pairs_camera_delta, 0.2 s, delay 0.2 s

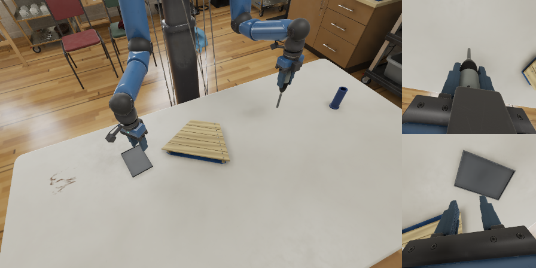R -250 44 912, 6 64 76, -89 -32 33, 40. L 356 -220 958, 6 66 75, -90 36 -25, 33. Base. Camera 832, -6 -64 -76

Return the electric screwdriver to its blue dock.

R: position x=+0 y=+0 z=+0 | L: position x=+88 y=-27 z=-3 rotation rx=-0.2 ry=-6.5 rz=-8.7 grip=-33 | base forward=+0 left=+0 turn_left=+0.0
